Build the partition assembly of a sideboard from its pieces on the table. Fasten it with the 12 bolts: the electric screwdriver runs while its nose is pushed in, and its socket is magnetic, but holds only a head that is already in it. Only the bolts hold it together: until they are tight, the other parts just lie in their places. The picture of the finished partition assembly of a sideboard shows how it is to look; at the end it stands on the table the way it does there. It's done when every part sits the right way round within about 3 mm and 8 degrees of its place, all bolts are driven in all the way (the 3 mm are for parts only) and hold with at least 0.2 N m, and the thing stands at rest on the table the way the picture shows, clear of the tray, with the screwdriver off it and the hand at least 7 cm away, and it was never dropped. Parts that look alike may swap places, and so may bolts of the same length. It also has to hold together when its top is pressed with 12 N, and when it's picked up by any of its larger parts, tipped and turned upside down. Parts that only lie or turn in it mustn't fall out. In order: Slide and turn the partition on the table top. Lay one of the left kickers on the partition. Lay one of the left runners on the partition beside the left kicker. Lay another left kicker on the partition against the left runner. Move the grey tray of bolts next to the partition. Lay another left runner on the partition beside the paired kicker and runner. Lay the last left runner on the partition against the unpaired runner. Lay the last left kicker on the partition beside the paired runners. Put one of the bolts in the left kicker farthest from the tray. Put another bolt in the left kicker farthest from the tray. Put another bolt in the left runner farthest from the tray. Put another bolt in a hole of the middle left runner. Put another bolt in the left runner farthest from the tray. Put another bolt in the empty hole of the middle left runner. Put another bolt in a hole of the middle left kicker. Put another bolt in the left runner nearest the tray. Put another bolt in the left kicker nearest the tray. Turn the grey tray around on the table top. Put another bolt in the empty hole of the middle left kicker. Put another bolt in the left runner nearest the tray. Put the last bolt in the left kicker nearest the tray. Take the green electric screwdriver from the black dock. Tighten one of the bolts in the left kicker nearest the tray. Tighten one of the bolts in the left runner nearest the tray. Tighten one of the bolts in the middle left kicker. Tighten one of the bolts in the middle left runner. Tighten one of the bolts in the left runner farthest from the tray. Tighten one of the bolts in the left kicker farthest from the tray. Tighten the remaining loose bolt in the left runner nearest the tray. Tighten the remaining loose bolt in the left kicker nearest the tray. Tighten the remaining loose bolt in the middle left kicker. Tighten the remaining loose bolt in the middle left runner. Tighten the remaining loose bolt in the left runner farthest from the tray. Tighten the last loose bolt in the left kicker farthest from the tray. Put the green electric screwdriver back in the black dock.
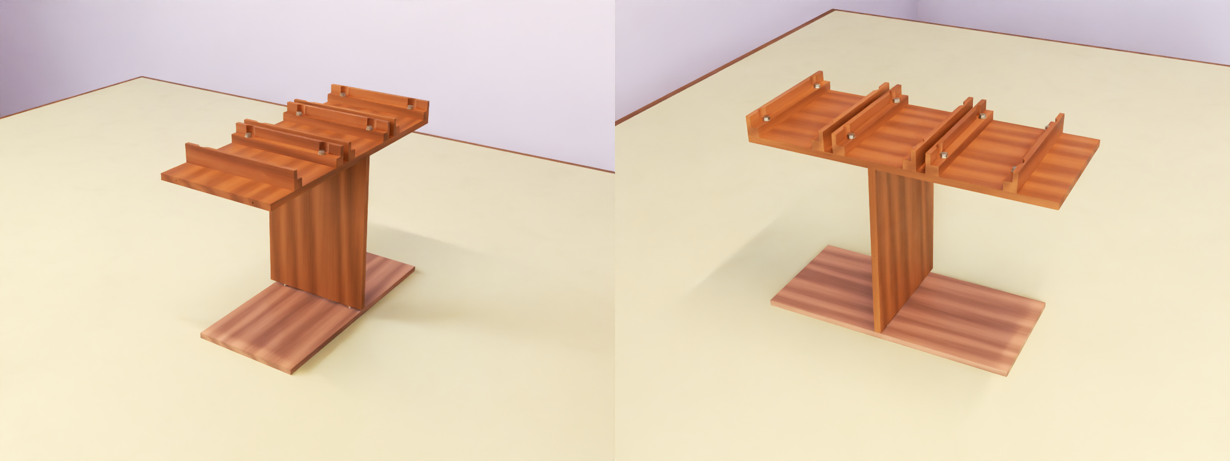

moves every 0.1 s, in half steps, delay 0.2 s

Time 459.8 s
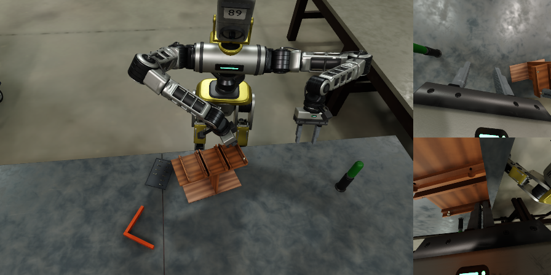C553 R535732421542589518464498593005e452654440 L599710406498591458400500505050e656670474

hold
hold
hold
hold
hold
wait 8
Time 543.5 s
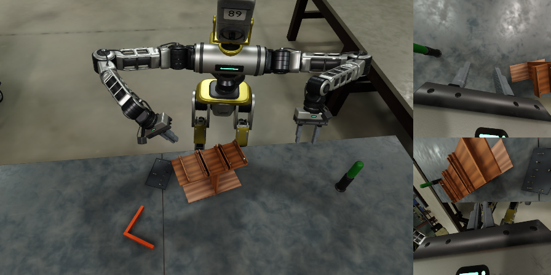C553 R479719414561580500421560509006e407675478 L599710406498591458400500505050e656670474

R582504464542546514500
R582504464543546515500
R583504461541548516500e588460424
R585506460540548519500
R584506463538548520500
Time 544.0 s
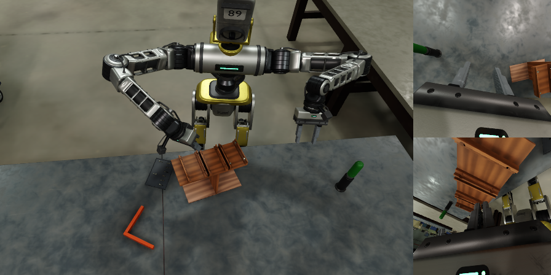C553 R501719404551585511430534563006e424664454 L599710406498591458400500505050e656670474

R576514469533544520500
R561522474525538517500
R541532483518528511500
R521536493511516506500
R506532499505508502500
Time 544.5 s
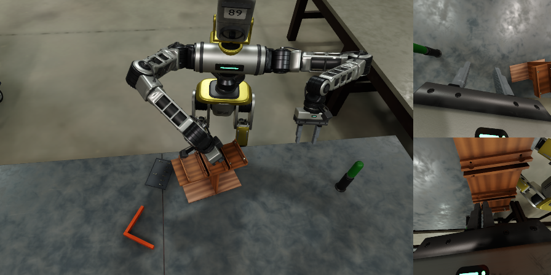C553 R521723395542589519459500591006e450659438 L599710406498591458400500505050e656670474

R501524502
R500514500
R500506500
hold
hold
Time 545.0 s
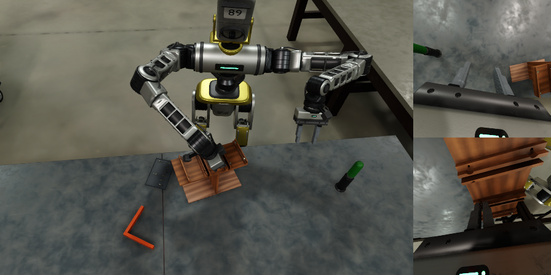C553 R523730395542589520464496593006e453663436 L599710406498591458400500505050e656670474

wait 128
R500502500
R503506501
R503508501
R503508501
R502506499
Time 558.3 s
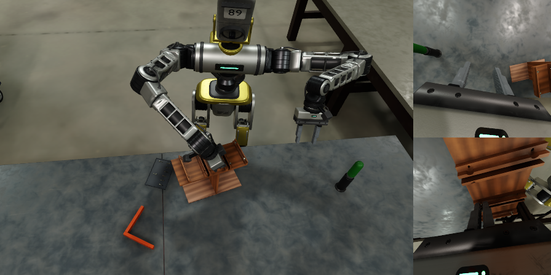C553 R523730395542589520464496593006e453663436 L599710406498591458400500505050e656670474

R500506500
R499504498
hold
R501502497
hold
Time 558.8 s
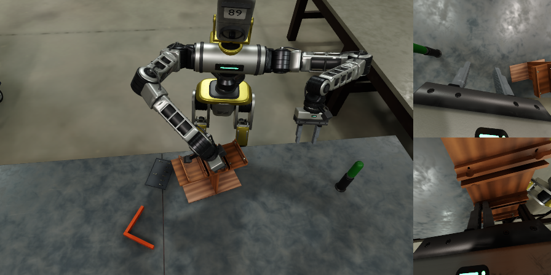C553 R523732395542589520464496593006e454664435 L599710406498591458400500505050e656670474

R500500500
hold
hold
hold
hold
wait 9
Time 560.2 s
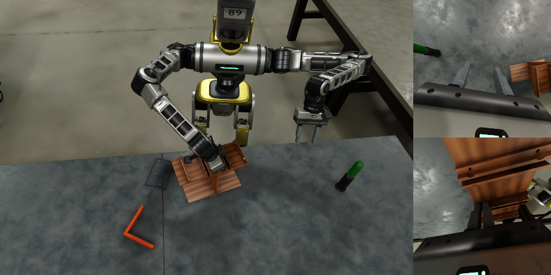C553 R523732395542589520464496593006e454664435 L599710406498591458400500505050e656670474

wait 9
R500500500500498500514
R500500500500498500507
hold
hold
hold
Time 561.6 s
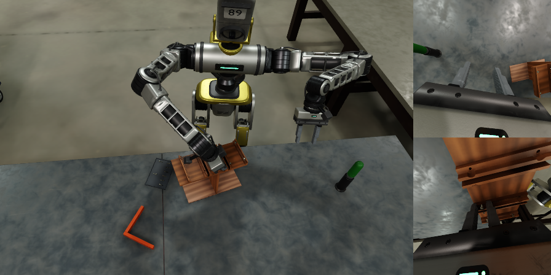C553 R523732395542589520463496593013e454664435 L599710406498591458400500505050e656670474

R500498500
R500492500
R496478502
R492462502497498499500
R479456507491488495500
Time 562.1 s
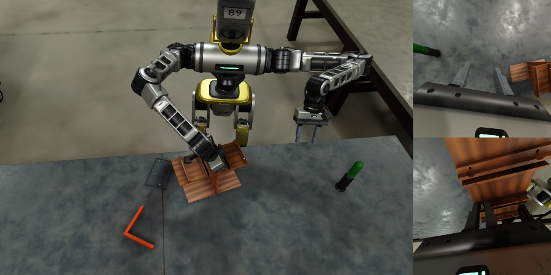C553 R523732395542589520463496593013e454664435 L599710406498591458400500505050e656670474

R464460517486478489500
R446472530477466484500
R432482538468456479513
R420492546463450478500
R412496548461448478500
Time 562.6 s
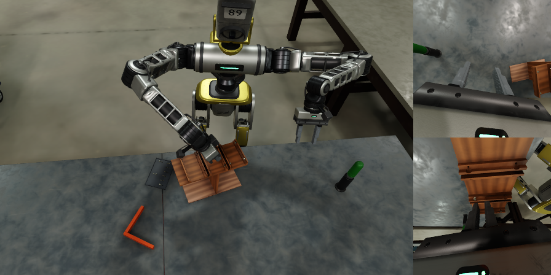C553 R515722398545588517449510585013e443660441 L599710406498591458400500505050e656670474

R409498547459448479500
R411498546458448480500e415538588
R414500547456450481500
R416504548454450482500
R423518543452450483500
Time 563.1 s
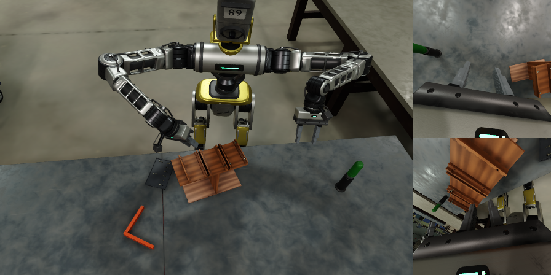C553 R492720411556582509423548542026e416669462 L599710406498591458400500505050e656670474

R433532536450452483500
R446552527449454486500
R459570521449454486500
R462584518448454487500
R460590514444456489500
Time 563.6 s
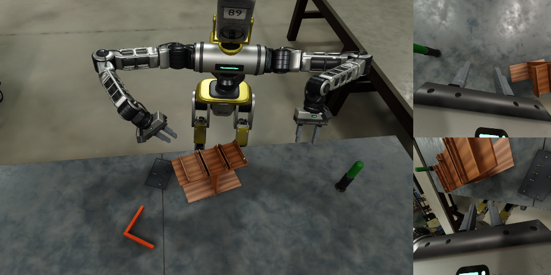C553 R473727422567574500427565479026e403681486 L599710406498591458400500505050e656670474

R463592515442460489500
R469590519441460492500
R471590518441462492500
R472592515444464493500
R472588515452470496500
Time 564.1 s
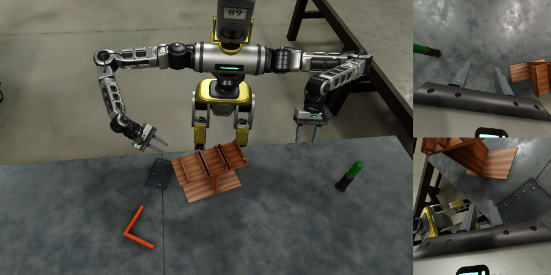C553 R463751427576565493454545424026e402688495 L599710406498591458400500505050e656670474

R471576514462478498500
R478556510475486498500e503512479
R488536508488494499500
R496518502
hold
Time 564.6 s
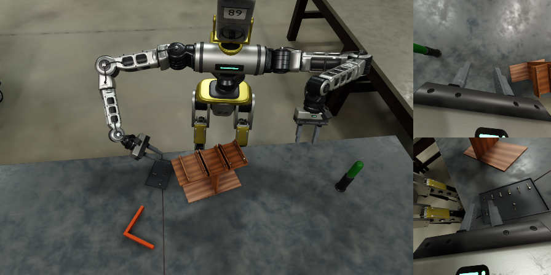C553 R456773431581557487476513404026e403693491 L599710406498591458400500505050e656670474

hold
hold
hold
hold
hold
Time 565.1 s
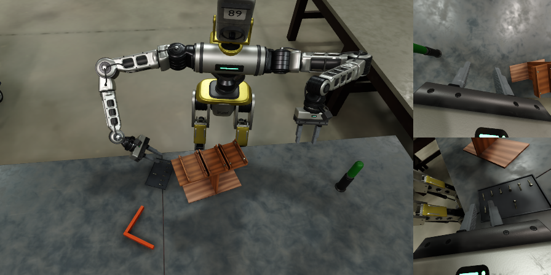C553 R455775431581557487477511403026e403693490 L599710406498591458400500505050e656670474

hold
hold
hold
hold
hold
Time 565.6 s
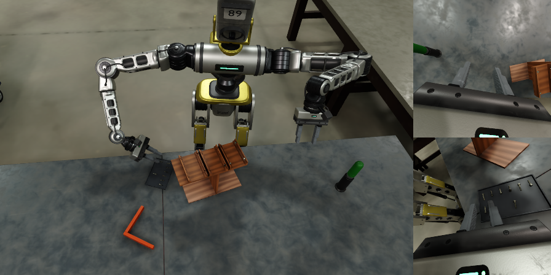C553 R455775431581557487477511403026e403693490 L599710406498591458400500505050e656670474

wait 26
R498500501500500500487
R500504500
R501510497
R501514497
R499514498
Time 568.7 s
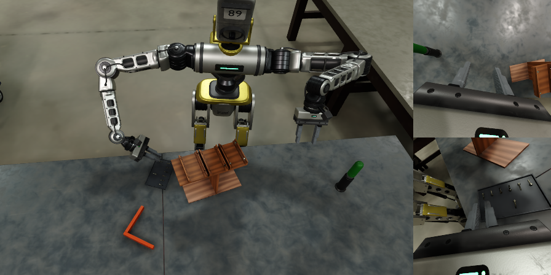C553 R455775432581557487477511403013e403693489 L599710406498591458400500505050e656670474

R500514500
R502510499
R500506500
R498504501
hold
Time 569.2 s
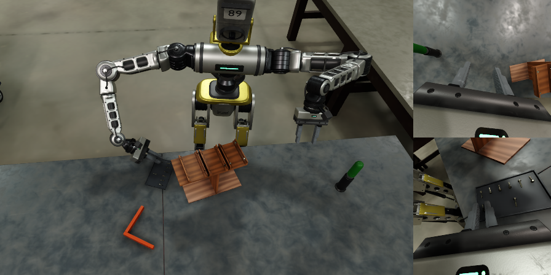C553 R456779431581557487477511403013e404695487 L599710406498591458400500505050e656670474

R500502500
R500502500500500500487
hold
hold
hold
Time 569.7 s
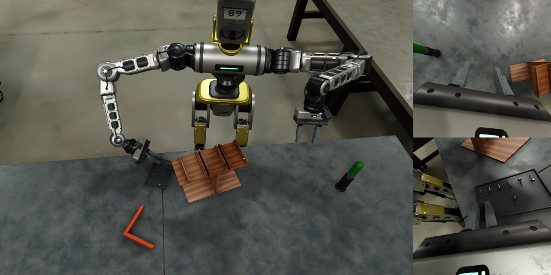C553 R455779431581557487477511403007e404695487 L599710406498591458400500505050e656670474

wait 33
R500498500
R500490500
R502480499499498503500
R506462499498498505500
R511444499496498511500
R515428500493496519500
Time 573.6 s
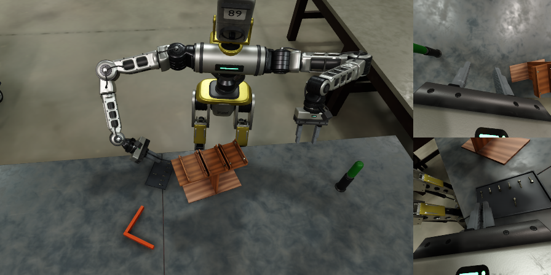C553 R455777431581557487477510403006e403694488 L599710406498591458400500505050e656670474

R521416497490494527500
R525410493490494531500
R528412489489492534500
R531414486490492536500
R531414486491492537500
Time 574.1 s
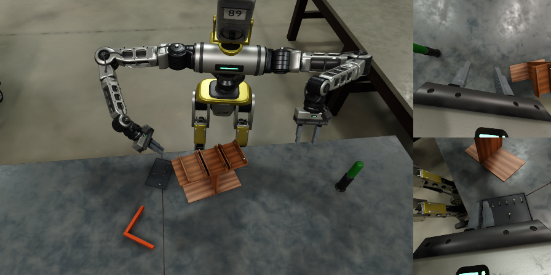C553 R460757430568572486480499402006e401688500 L599710406498591458400500505050e656670474

R532410487491490537500
R531408490492490535500
R532414494495490536500e512462435
R536424496496490535500
R544442495496488535500
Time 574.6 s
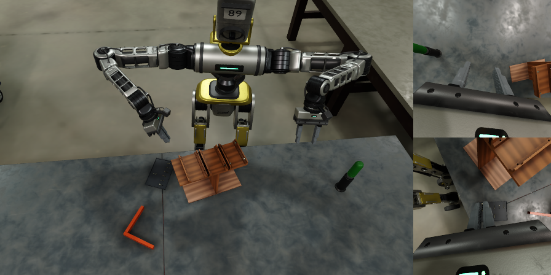C553 R469732427541589483492485402006e402684494 L599710406498591458400500505050e656670474

R557462493497488537500
R572484489497488537500
R584498485499488536500
R590504485501486535500
R593506485501486535500
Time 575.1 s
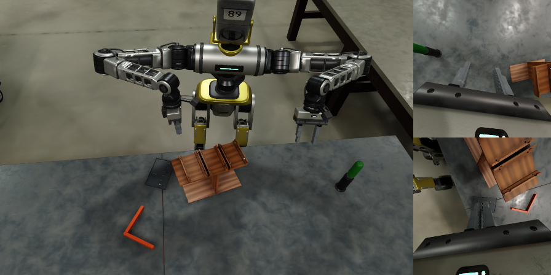C553 R483719425510598482508481402006e413669468 L599710406498591458400500505050e656670474

R593506485502488537500
R594506483504488536500
R592506484505488535500
R586506486506488532500
R570514489504488527500
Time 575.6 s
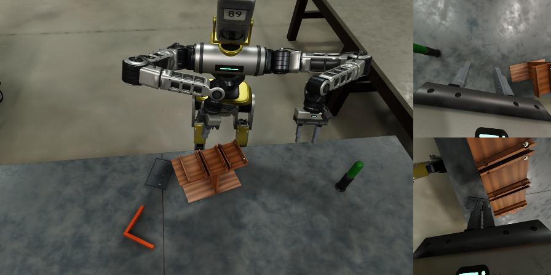C553 R507720420478596484525490404006e449657440 L599710406498591458400500505050e656670474

R553524495503492521500
R530532499501494513500
R513534499501496506500
R504528498e514508496
R502520499500500500500
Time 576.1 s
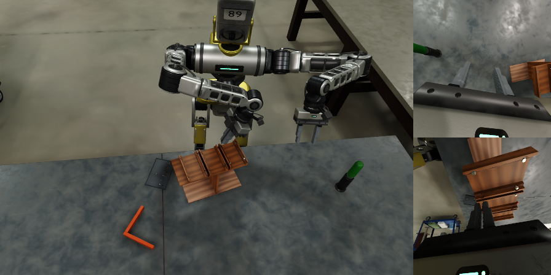C553 R524725418457589485534501406006e478659434 L599710406498591458400500505050e656670474

R501510502
hold
hold
hold
hold
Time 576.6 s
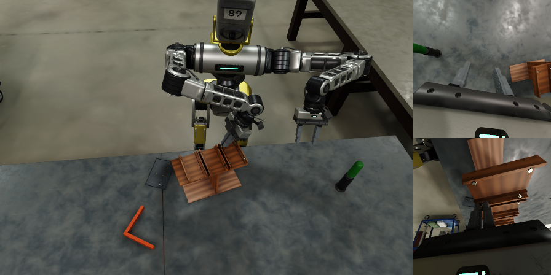C553 R525730418457589485535501406006e480661433 L599710406498591458400500505050e656670474

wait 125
R500502500
R500504500
R501506502
R501506502
R498506501
R499506498500502500500
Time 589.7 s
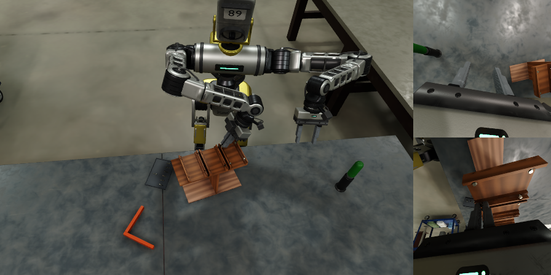C553 R525730418457589485535501406006e480661433 L599710406498591458400500505050e656670474

R499506498
hold
R500504500
hold
hold
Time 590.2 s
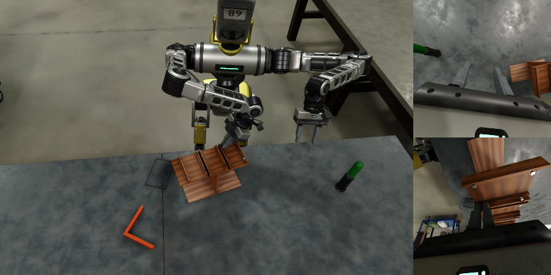C553 R525732418456589485534501406006e480662433 L599710406498591458400500505050e656670474

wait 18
R500502500
hold
R500502500
R500502500500500500515
R500500500500500500507
hold
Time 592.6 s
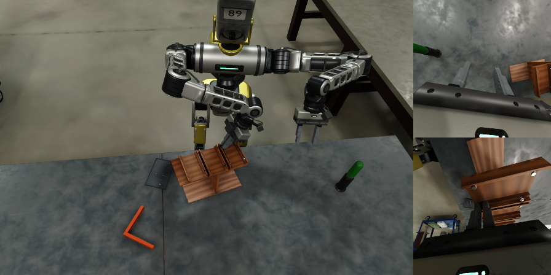C553 R525732418456589485534501406006e480662433 L599710406498591458400500505050e656670474

R500494500
R500490500
R500476500
R495462498499500498500
R480458494497502493500
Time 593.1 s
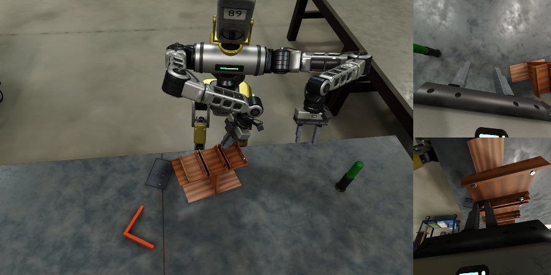C553 R525731418456589485534501406013e480662433 L599710406498591458400500505050e656670474

R462464489496504486500
R437476483493506479500
R416486482489508472513
R407494480489510468500
R408498477490510465500
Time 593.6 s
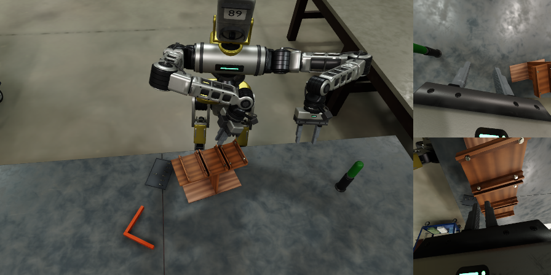C553 R516722415465592483531494405013e466657435 L599710406498591458400500505050e656670474

R408500477490510465500
R406500478491512467500e374534579
R403502477493512466500
R400502476495510465500
R400502474496510464500
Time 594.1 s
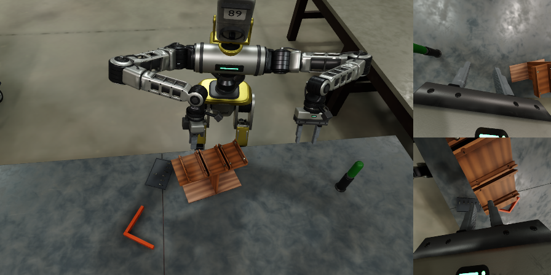C553 R491721410494597475517476404026e428663451 L599710406498591458400500505050e656670474

R400500474496510464500
R409506476496510464500
R421514477497510466500
R442532485499510465500
R464554493501510464500
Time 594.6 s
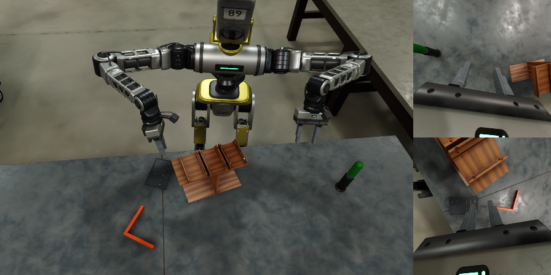C553 R464722403525592470498470405026e407677476 L599710406498591458400500505050e656670474

R485576496502508466500e492522526
R500590496504508465500
R510598498503508463500
R512602501503506463500
R510600502505506464500
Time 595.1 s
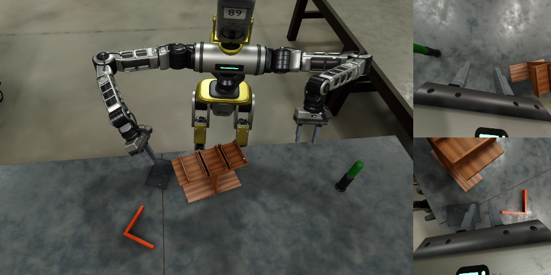C553 R456738400551580468481475405026e403685485 L599710406498591458400500505050e656670474

R506598499506506466500
R505588497504504471500
R505578497501502479500
R504556498501500488500
R503536501500500496500e508516485
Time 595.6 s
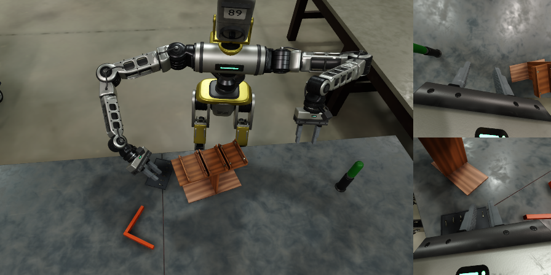C553 R458765400572561468469487406026e406696480 L599710406498591458400500505050e656670474

R503518501
hold
hold
hold
hold
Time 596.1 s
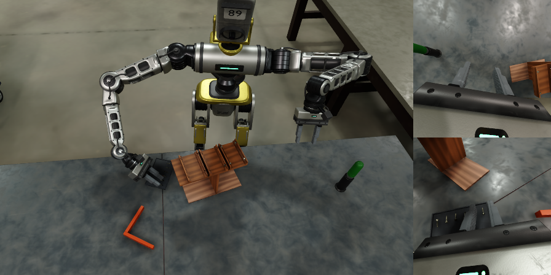C553 R459774400576557468468489406026e408701476 L599710406498591458400500505050e656670474

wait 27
R500502500500500500487
R498506501
R498510501
R501514502502498499500
R501516502
R498516501
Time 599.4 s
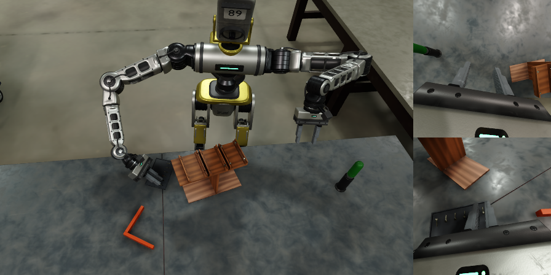C553 R458775400576557468468489406013e408702476 L599710406498591458400500505050e656670474

R498514501
R500510500
R500506500
hold
hold
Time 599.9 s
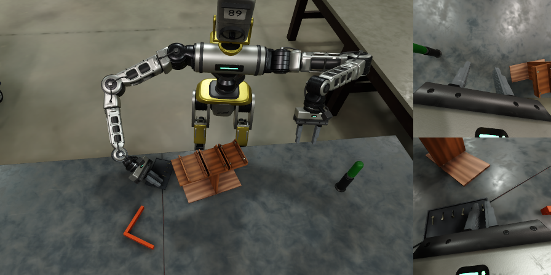C553 R458779401576557469469490405013e409704475 L599710406498591458400500505050e656670474

R500500500500500500487
hold
hold
hold
hold
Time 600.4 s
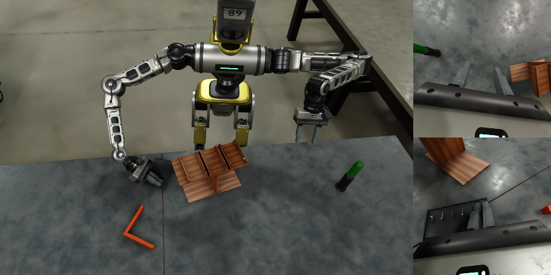C553 R458779401576557469469490405006e410704475 L599710406498591458400500505050e656670474

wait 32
R500496500
R500486500
R498468501504504500500
R496446502514508498500
R496426500527514496500
R499414498540522495500
R499408498548528495500
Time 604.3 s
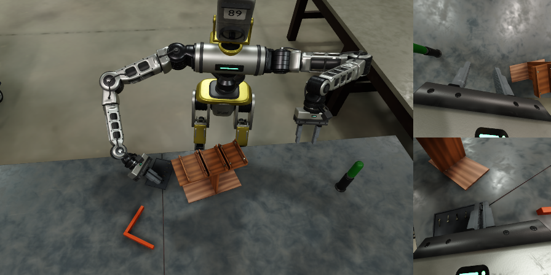C553 R458772401575558470466495406006e408700477 L599710406498591458400500505050e656670474

R499406503555532494500
R500404504556534496500e494452507
R502404508556536498500
R502406508556538498500
R502408508555538499500
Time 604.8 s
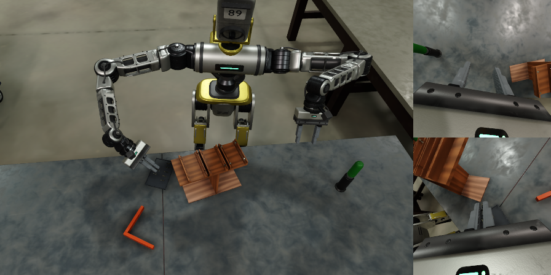C553 R458747401571567478444535425006e405687480 L599710406498591458400500505050e656670474

R505414506554538501500
R518426505552540502500
R536442507551542505500e513462476
R559462512552542507500
R576480515550544508500
